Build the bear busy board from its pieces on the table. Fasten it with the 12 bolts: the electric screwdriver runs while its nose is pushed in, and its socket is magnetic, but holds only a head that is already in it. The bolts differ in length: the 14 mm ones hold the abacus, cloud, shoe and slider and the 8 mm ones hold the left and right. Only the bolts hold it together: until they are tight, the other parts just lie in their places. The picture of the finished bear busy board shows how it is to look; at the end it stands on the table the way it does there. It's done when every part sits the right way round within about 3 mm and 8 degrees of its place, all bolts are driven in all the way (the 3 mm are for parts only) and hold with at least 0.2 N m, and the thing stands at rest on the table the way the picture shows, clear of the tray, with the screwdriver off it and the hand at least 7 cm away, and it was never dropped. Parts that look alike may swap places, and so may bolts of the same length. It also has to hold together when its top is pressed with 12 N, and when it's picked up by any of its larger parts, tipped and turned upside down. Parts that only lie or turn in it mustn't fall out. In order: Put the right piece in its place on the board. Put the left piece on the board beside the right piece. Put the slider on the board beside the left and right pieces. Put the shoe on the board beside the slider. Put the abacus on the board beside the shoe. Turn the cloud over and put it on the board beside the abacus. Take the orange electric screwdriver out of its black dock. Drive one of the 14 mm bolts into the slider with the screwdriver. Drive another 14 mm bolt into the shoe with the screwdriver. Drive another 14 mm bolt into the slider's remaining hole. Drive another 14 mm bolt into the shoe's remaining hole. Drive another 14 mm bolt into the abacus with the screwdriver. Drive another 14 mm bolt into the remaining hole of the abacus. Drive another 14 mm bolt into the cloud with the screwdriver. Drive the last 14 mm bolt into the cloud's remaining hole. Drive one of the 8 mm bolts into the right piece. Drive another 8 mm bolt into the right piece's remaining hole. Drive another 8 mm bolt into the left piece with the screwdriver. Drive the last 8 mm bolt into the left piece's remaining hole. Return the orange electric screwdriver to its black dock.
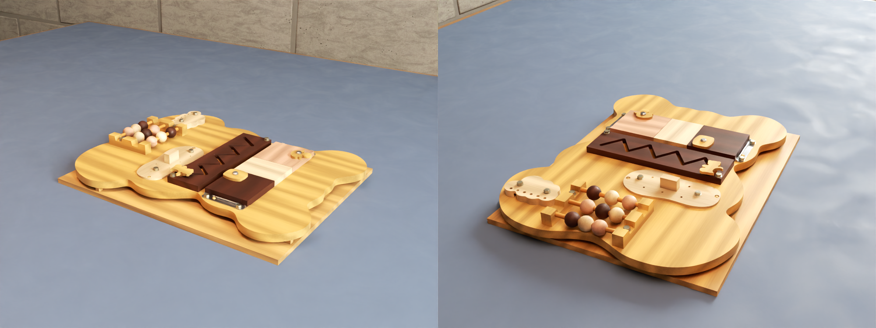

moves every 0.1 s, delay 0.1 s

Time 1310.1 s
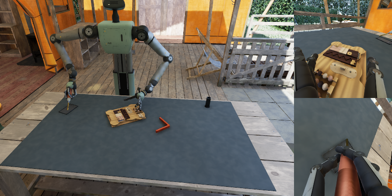C531 R325719624498571429416461463024t500488642i523491643m500530648r477497645e287607701 L463721602430521432430500572126t500576645i523398630m500426647r477398629e552652692

R504508518489522474500
R504508513491517480500
R503509510494511487500
R502507504497506494500
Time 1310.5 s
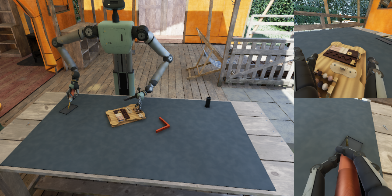C531 R326723629499561421401488491024t500488642i523491643m500530648r477497645e290616701 L463721602430521432430500572126t500576645i523398630m500426647r477398629e552652692

R501503502499502498500
R501500501
hold
hold
hold
